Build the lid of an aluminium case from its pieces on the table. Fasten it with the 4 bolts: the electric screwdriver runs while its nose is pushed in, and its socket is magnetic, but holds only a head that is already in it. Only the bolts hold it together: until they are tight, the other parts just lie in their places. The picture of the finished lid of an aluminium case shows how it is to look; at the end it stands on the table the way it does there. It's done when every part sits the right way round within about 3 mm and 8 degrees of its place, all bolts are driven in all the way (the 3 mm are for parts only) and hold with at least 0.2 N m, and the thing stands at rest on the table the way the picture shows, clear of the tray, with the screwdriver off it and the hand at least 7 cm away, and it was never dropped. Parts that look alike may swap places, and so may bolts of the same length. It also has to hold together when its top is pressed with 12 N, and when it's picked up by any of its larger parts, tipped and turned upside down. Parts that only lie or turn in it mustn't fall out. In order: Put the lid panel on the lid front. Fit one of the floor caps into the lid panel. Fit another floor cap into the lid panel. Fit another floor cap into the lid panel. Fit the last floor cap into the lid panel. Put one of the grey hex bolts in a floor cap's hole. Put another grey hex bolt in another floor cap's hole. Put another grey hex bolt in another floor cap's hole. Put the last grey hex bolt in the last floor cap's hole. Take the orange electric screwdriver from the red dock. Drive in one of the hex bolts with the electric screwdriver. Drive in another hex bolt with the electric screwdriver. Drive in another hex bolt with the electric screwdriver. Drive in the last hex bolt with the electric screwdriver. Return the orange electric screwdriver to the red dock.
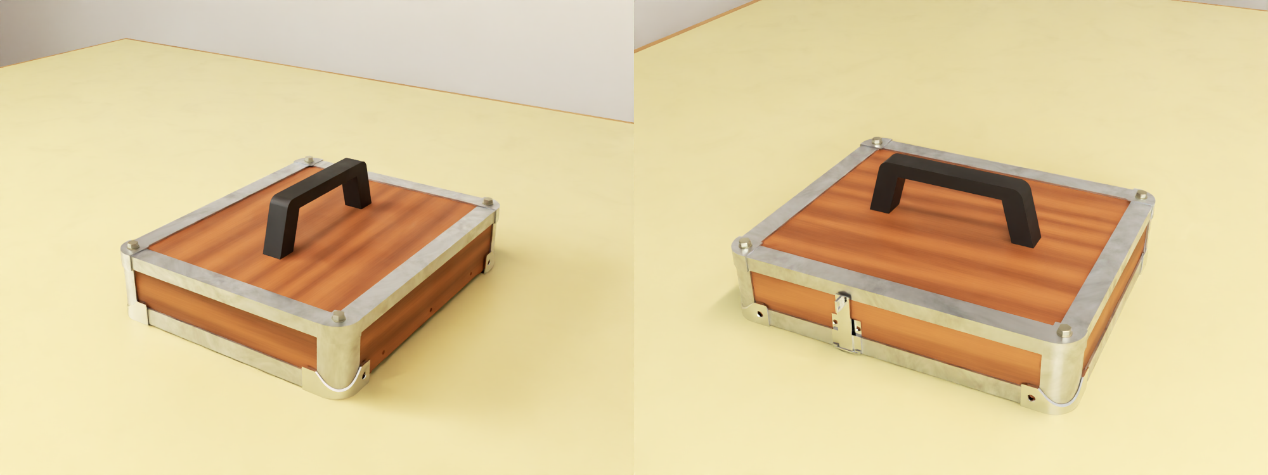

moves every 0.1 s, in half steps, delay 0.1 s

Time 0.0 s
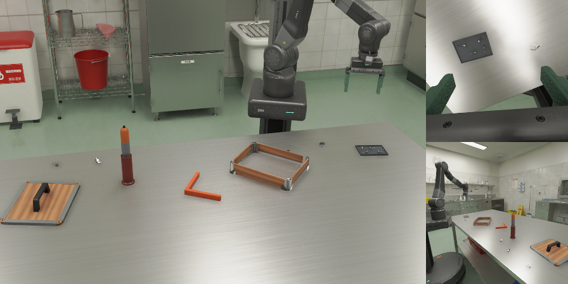C528 R640682704500600500401500514110e598573768

R499498501
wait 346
B501496500
B504490500
B508481500
B511473500
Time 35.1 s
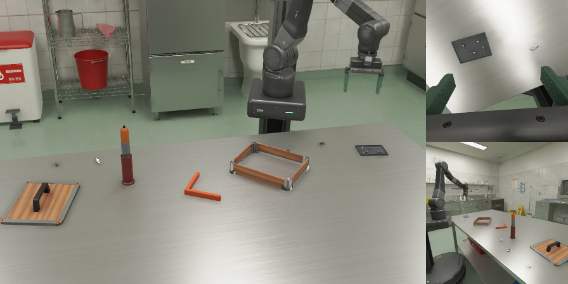C528 R638682703500600500401500514110e593573768

B514466500
B516459500
B519453500
B521447500
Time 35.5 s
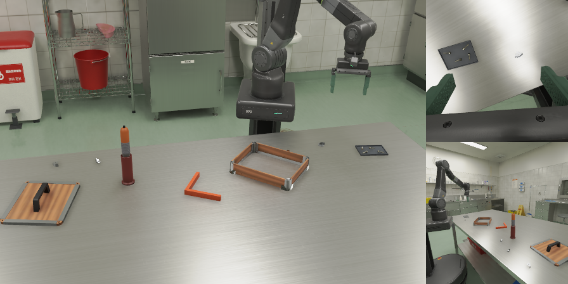C528 R621682699500600500401500514110e576573763

R497500500 B523443500
B524439500
B525436499
B526434499
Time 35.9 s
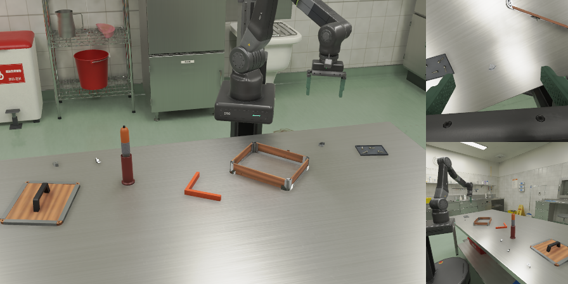C528 R595682693500600500401500514110e549573756

B527433500
B527434500
B526435500
B525437500
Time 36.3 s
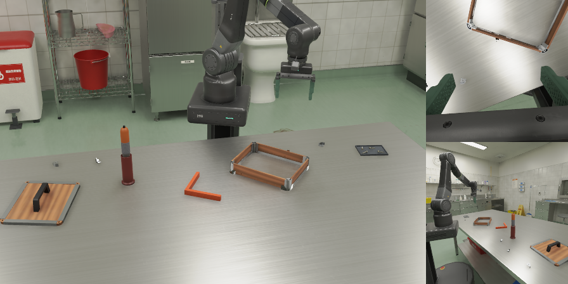C528 R565682685500600500401500514110e519573749

B524440500
B522445500
B520450500
B517456500
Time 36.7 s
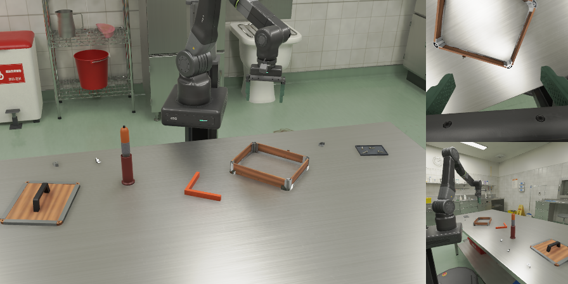C528 R542682679500600501401500514110e500573744

B515462499
B512469499
B509477500
B506485500
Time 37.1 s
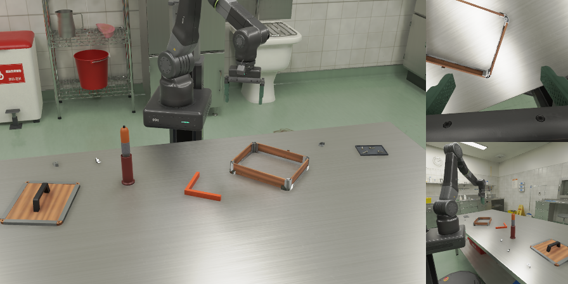C528 R523682674500600501401500514110e480573739

B503493500
hold
hold
hold
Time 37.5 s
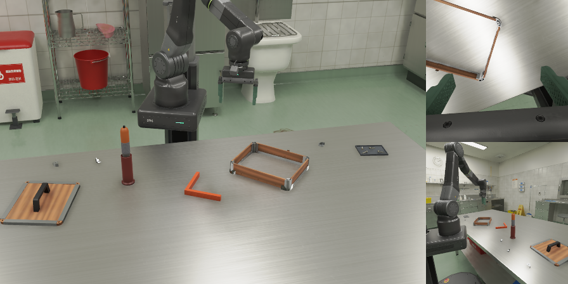C528 R520682674500600501401500514110e478573739

hold
hold
hold
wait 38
R487500498
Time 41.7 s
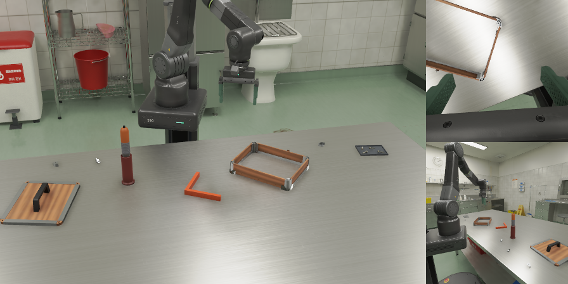C528 R520682674500600500401500514110e478573739

R475500493500500500492
R453498483
R434498474500498500486
R414498467
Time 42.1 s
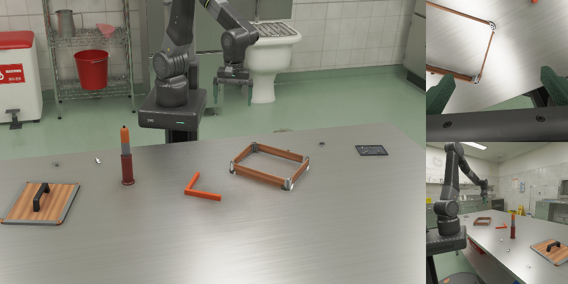C528 R511682670500600501401500513096e475572738

R403498463500498500493
R400494466
R403490469499498501494
R403486466499498501500
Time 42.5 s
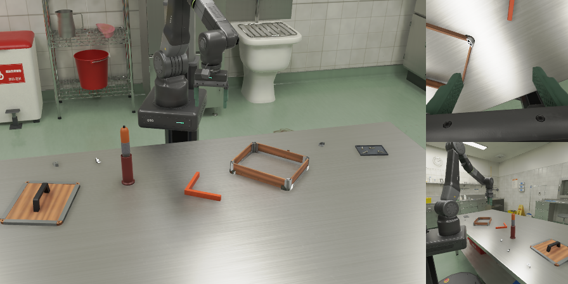C528 R491681663501600501401501512083e468571737

R400484460500498500493
R398484454500498500500
R399486453499498501493
R401490455
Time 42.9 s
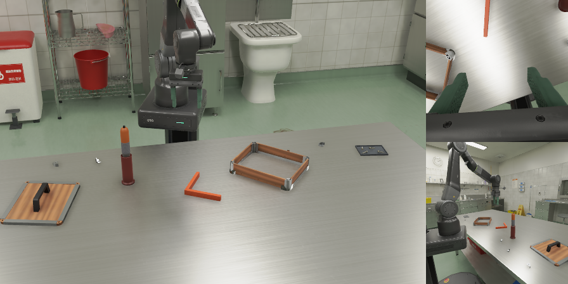C528 R470678654501600500401501510069e462572733

R400494457500498503493
R399500459
R398502457499498501494
R396504459500498500500
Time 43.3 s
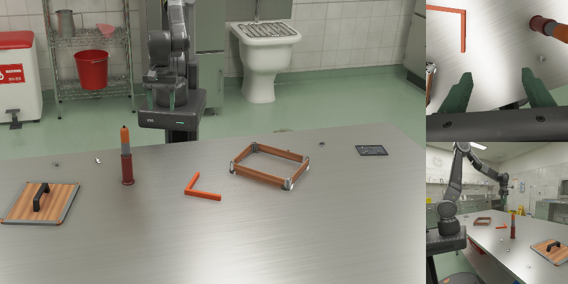C528 R448678645501600500400501509056e457574725

R397502460500498500493
R400502460499498501500
R400502460499498501497
R399500462
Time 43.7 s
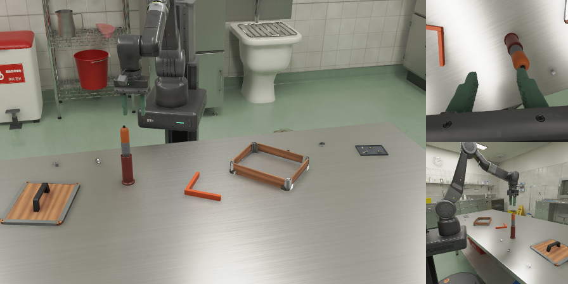C528 R426679636501600500400501507046e449578715

R396500461500498503500
R397504463
R402510462499498501500
R406522461500498500500
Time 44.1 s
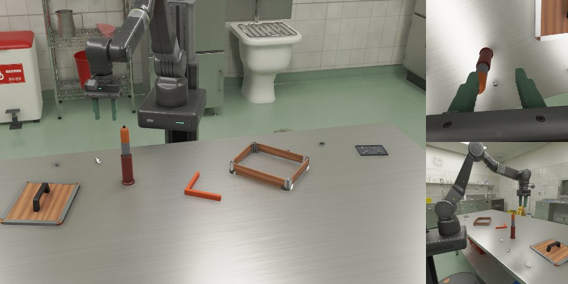C528 R404680628501600500400501506046e439585705

R410532462500498500503
R414544467
R417548470499498501500
R422556470499498501497
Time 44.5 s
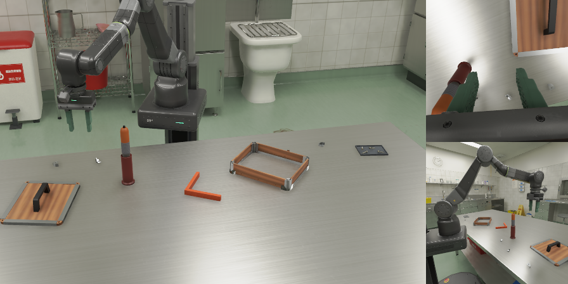C528 R385689620501600501400501504049e428596694

R427564469
R430570469
R431574473499498501500
R435578475
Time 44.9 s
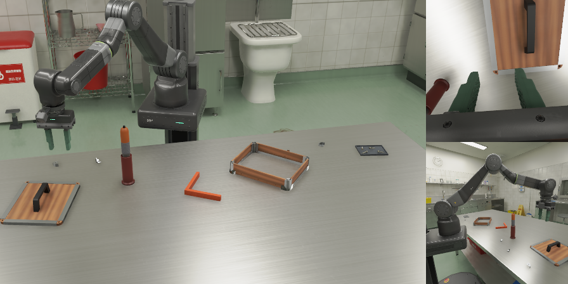C528 R369704613501600501400501503045e418610684

R439584477
R447586480
R454582485
R467570490499498501500
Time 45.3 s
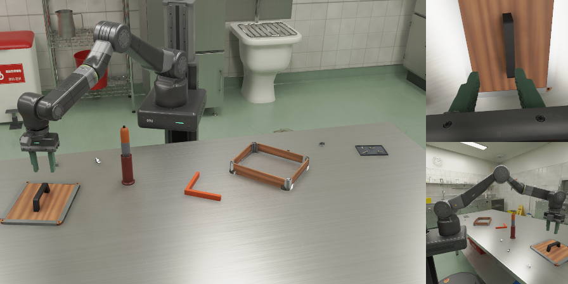C528 R357722609501600500400501503045e409627677

R478558493
R489538497
R497522500
R501510501
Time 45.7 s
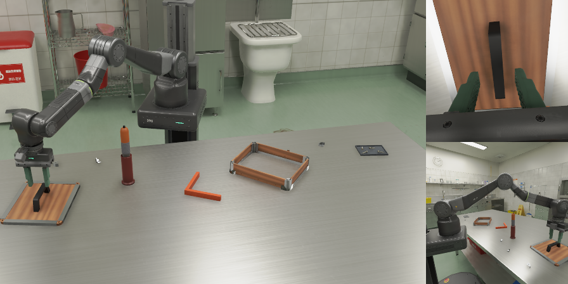C528 R354731608501600500400501502045e406635674

hold
R501500501
hold
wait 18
R501502501
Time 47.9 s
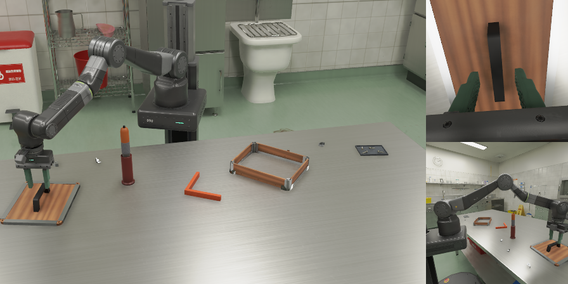C528 R354732608500600500400500502045e406635674

R503506503
R503516503
R503526503
R503530503
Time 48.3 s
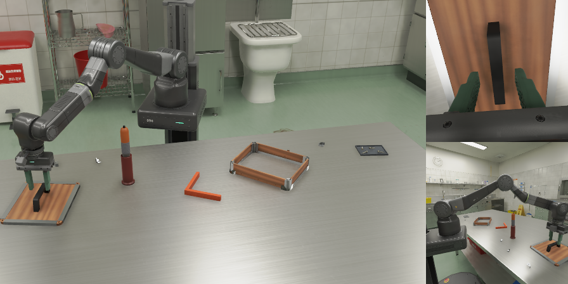C528 R354736608500600500400500502045e406637674

R503528503
R503520503
R500512503
hold
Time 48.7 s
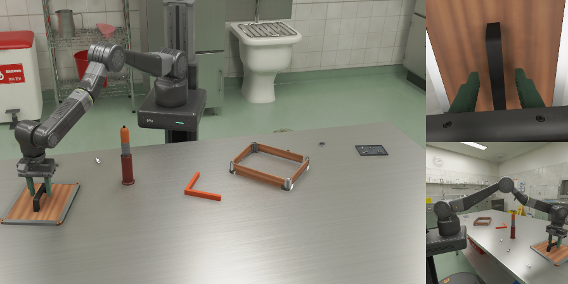C528 R354741608500600500400500502045e406640673

hold
R504498502500500500460
R504498502500500500460
R503498500500500500460
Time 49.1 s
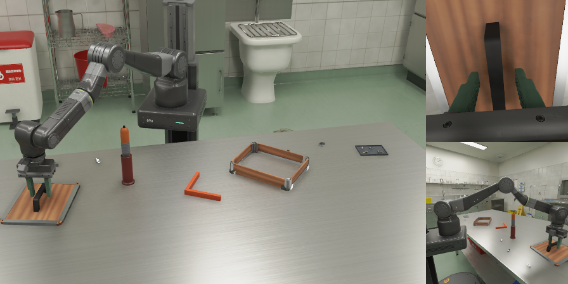C528 R354741608501600500400501502045e406640673

R501498501
R501498501500500500470
hold
hold
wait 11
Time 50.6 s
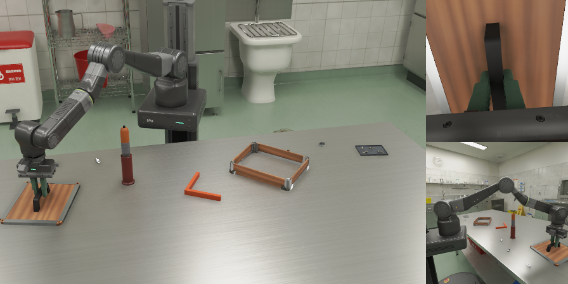C528 R354741608500600500400500502015e406640673

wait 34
R503494503
R503488500
R506476500
R510466496
R525460491499498501500
